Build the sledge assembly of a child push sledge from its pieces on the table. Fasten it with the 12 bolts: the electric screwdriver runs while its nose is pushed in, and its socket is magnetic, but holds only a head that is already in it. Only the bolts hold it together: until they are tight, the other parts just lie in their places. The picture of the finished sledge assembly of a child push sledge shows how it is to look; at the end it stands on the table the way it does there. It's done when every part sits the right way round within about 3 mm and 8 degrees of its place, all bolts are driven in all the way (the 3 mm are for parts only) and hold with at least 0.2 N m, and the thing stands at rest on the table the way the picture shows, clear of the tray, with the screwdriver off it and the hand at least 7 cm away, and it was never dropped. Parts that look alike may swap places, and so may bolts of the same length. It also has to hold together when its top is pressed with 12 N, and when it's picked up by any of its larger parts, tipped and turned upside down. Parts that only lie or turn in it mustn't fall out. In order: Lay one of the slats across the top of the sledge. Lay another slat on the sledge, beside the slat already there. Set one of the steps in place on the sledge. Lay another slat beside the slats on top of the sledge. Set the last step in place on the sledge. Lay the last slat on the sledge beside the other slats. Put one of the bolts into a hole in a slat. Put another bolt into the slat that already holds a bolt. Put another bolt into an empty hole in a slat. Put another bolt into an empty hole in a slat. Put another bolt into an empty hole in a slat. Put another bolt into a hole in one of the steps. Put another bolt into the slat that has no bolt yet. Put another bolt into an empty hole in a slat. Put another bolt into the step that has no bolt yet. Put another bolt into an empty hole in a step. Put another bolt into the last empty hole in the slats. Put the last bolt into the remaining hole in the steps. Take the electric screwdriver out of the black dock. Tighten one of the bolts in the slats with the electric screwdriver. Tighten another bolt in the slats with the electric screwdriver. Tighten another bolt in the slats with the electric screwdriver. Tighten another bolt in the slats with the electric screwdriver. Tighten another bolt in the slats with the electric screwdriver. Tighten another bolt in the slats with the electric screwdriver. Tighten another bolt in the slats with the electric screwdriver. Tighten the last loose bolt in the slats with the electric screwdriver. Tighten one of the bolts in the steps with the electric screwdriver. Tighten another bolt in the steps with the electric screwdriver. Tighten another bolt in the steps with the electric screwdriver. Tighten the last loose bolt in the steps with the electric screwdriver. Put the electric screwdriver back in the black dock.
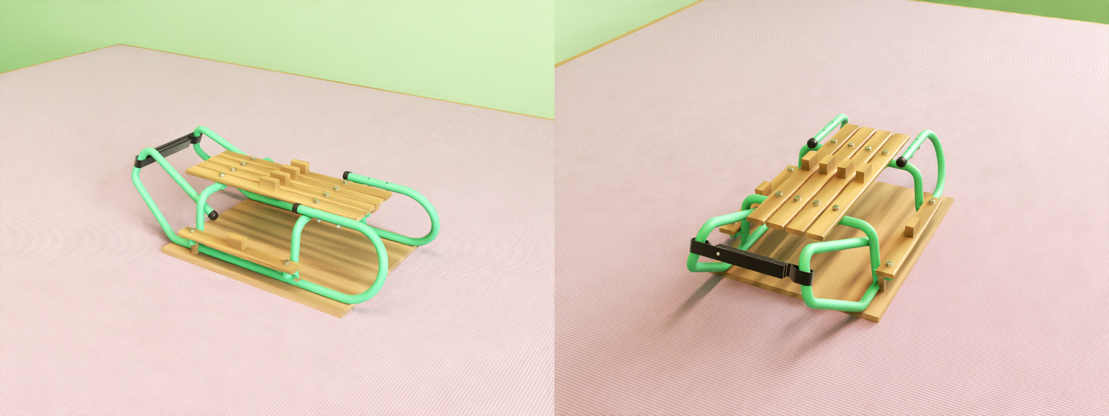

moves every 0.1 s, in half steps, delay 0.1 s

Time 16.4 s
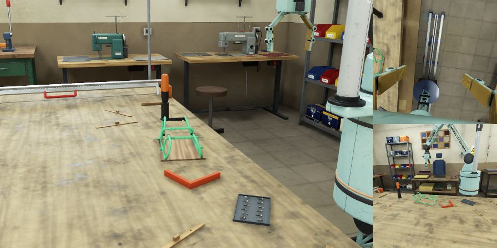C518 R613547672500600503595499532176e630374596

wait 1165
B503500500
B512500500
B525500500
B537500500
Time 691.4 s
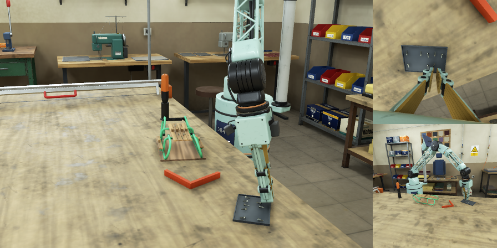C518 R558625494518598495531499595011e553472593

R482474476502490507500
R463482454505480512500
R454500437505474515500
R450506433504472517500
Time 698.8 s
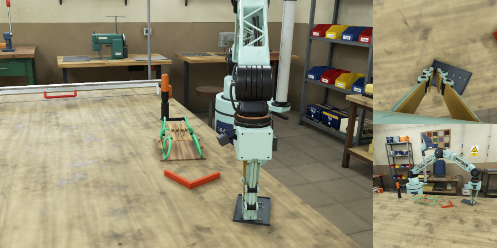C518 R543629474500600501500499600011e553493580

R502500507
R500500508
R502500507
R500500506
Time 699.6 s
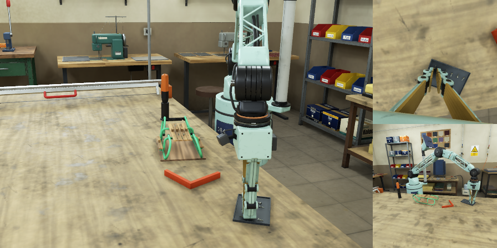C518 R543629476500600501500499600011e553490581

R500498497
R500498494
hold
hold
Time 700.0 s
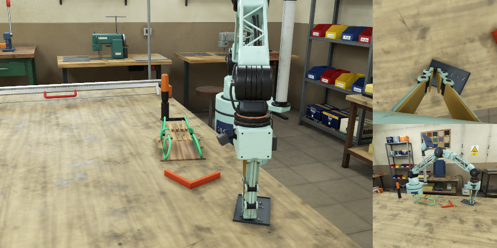C518 R543629476500600501500499600011e553491581

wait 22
R500500500500502500500
R500500500500506500500
R501500499500510500500
R500500497500518500500
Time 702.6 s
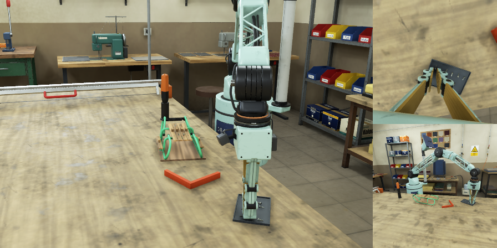C518 R543629476500600501503499600011e553491581

R500502497500522500500
R499502499500520500500
R499502499500516500500
R500506500500510500500
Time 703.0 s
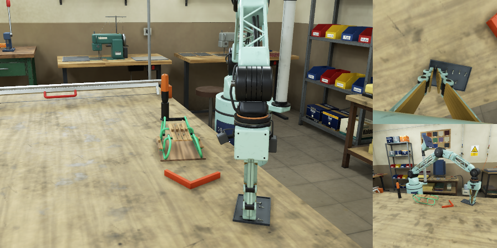C518 R543629475500600501519499598011e553491581

R500510500500504500489
hold
hold
hold
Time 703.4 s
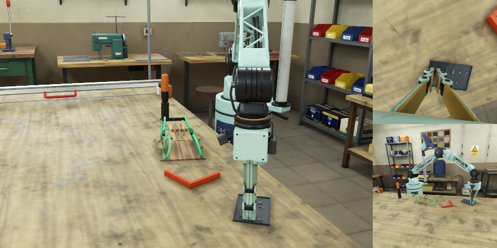C518 R543630475500600501521499598006e553492580

R500504500
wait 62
R500496500
R499482501
R492460515500498497500
R485440535498496490500
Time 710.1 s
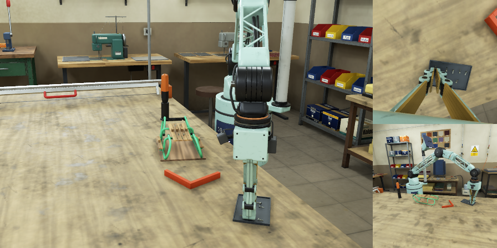C518 R543627475500600501521499598006e553489582

R478434558496496483500
R469442574497494476500
R464452586500494473500
R462454590500494473500
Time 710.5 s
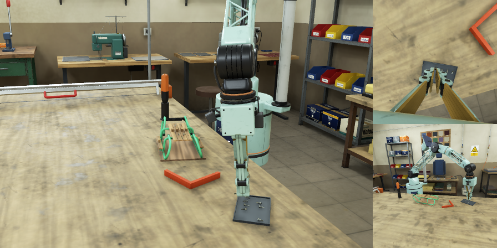C518 R537615489511599497517501599006e543471595

R464452591500492473500
R462452590501492472500
R461456591503492470500
R460460590501492472500
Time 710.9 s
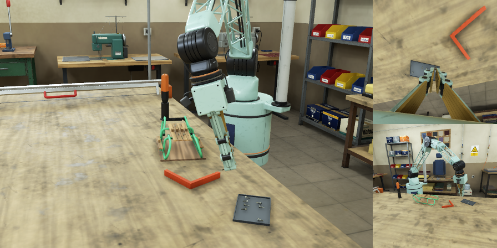C518 R529605508530595495513501599006e531458609

R458462592501490472500
R455464592501490472500
R454470593503490470500
R456476594503490470500
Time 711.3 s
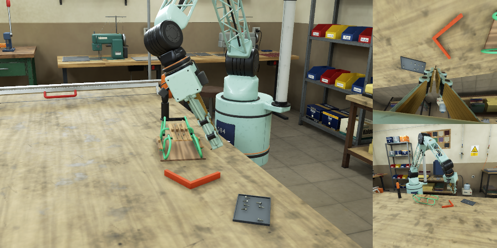C518 R520596528548588495508502600006e518453620

R457482596503490470500
R459482600503490470500
R459488597501490469500
R457496596501490469500
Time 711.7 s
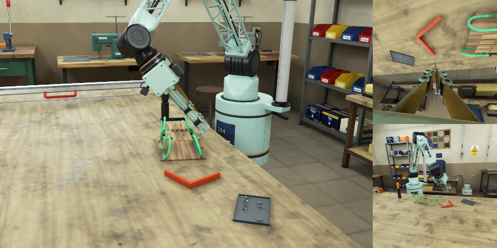C518 R511592549565576496503502600006e503453629

R457502593504488469500
R457508596504488469500
R459514597503488470500
R459520597503488470500
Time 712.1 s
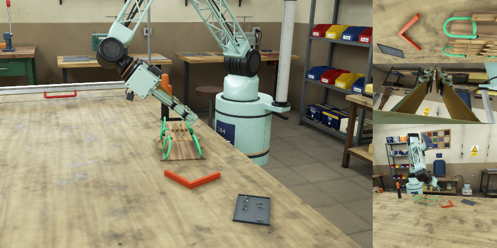C518 R502592569579561500498503600006e487461633

R459524597503488470500
R457528596504488471500
R457528596503488473500
R457526596503488473500
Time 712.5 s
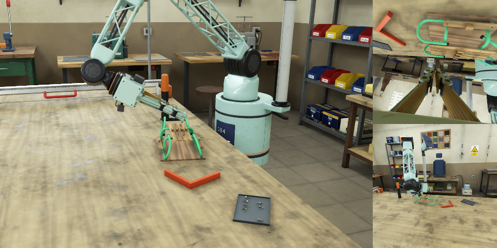C518 R492597590590543505493504600006e469473637

R460526593503488473500
R465526584504488474500
R471526571503490479500
R478526555502490483500
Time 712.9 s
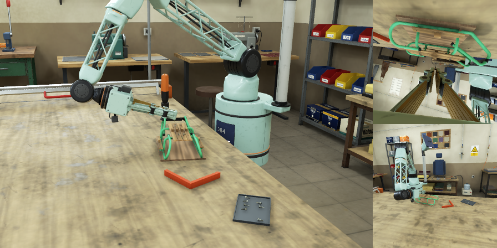C518 R485602607596528509489504599006e458484640

R485524538502492489500
R493520520
R496512510501496499500
hold
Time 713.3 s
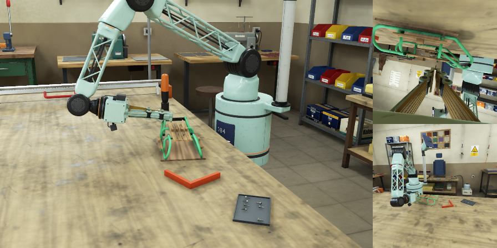C518 R481607616597518513486504599006e450494641

hold
hold
hold
hold
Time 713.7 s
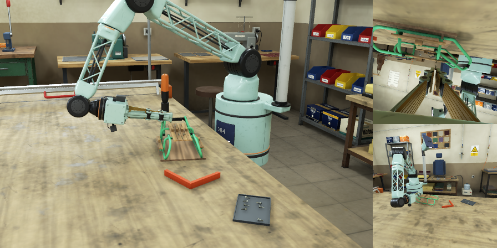C518 R481607616597519514485504599006e451494641

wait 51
R500504500
R500510500
R500514500
R499512501
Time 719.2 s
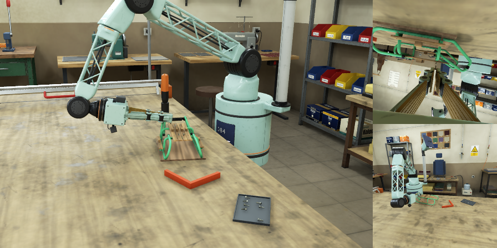C518 R481609616597518514485504599006e450495641

R499508501
hold
R501502499500500500500
hold
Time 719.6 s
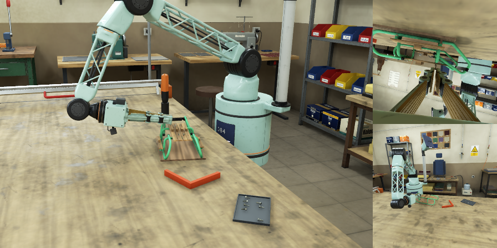C518 R481610616597518514485504599006e449497640

R500500500
hold
hold
hold
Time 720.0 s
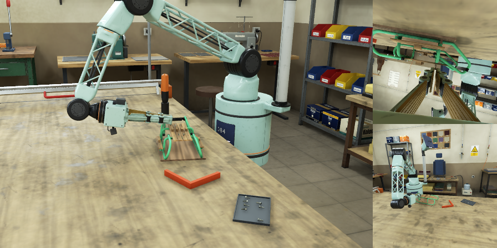C518 R481610616597518514485504599006e449497640

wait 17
R500502500
R500504500
R500504500
R500504500
hold
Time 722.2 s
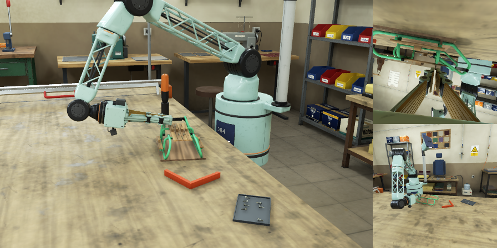C518 R481611616597518514485504599006e449497640

R500502500
R500504500
hold
R500504500
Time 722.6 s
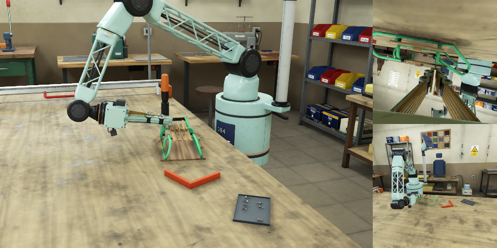C518 R481612616597518514485504599006e449498640

R500504500
R500504500
R500504500
R500504500
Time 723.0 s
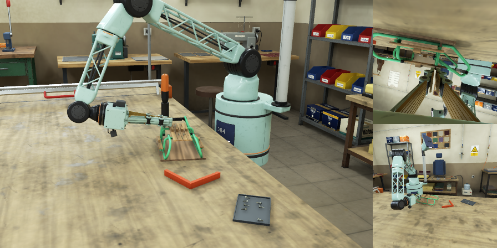C518 R481612616597518514485504599006e449499640

R500504500
hold
R500502500500500500500
hold
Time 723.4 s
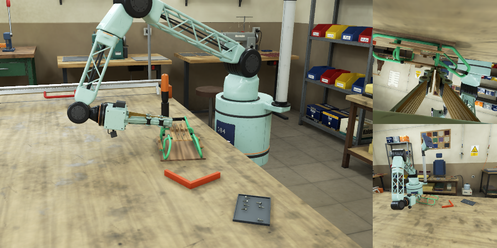C518 R481613616597518514485504599006e449499640

hold
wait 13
R500502500500500500514
R500502500500500500505
hold
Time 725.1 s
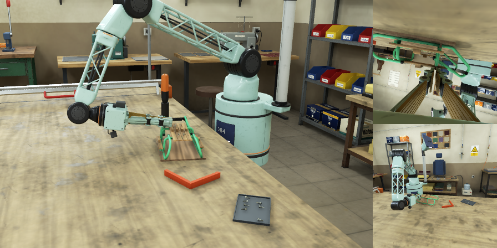C518 R481613616597517514485504599015e448499640

hold
hold
hold
hold
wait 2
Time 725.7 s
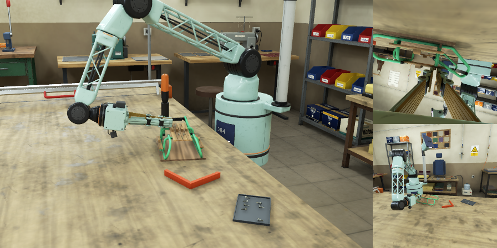C518 R481613616597518514485504599011e448499640

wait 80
R500496500
R500490500
R503478497
R505468491500502503500
R517460469499504510500
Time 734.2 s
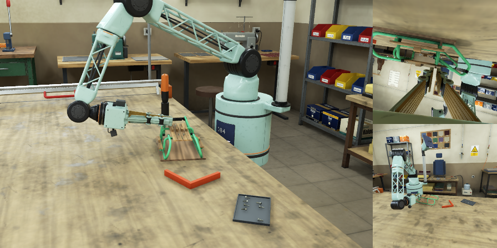C518 R481610616597518514485504599011e450495640

R528458445498506517500
R541462424497508524500
R549468415497510530500
R552470409496510531500
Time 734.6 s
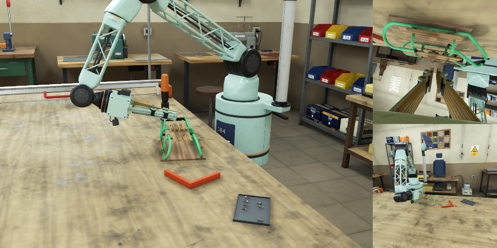C518 R488601603594532510489504599011e464478638

R547470405496512531500
R547474405498514533500
R552478407498514533500
R552484407498514533500
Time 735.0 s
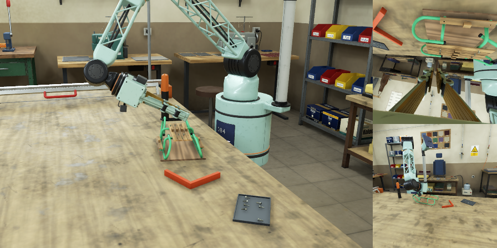C518 R500595583585553504494502600011e484462635

R550490405498514533500
R550496405498514533500
R553500402499514534500
R556508402500514533500
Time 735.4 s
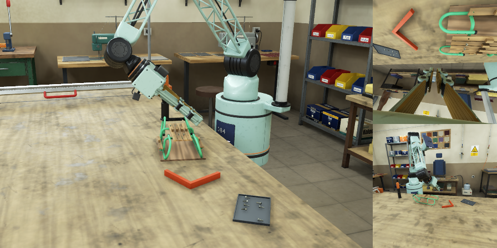C518 R511594563570571498501501600011e503451631

R557518403500514533500
R554526404500514533500
R553526405499512534500
R549534404499512534500
